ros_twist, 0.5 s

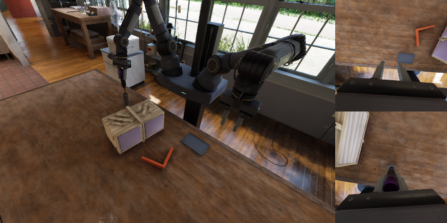R 396 -295 233, 18 5 -98, 25 -97 0, 30. L 452 439 343, 0 0 -100, 0 -100 0, 36. Base. Camera 899 502 725, -59 -47 -65, -65 76 5

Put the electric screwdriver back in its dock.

right_twist: {linear: {x: 0.000, y: 0.001, z: -0.082}, angular: {x: 0.00, y: 0.00, z: 0.00}}
right_gripper: {position: 0.019}
left_twist: {linear: {x: 0.000, y: 0.000, z: 0.000}, angular: {x: 0.00, y: 0.00, z: 0.00}}
left_gripper: {position: 0.036}
cmd_vel: {linear: {x: 0.000, y: 0.000}, angular: {z: 0.000}}
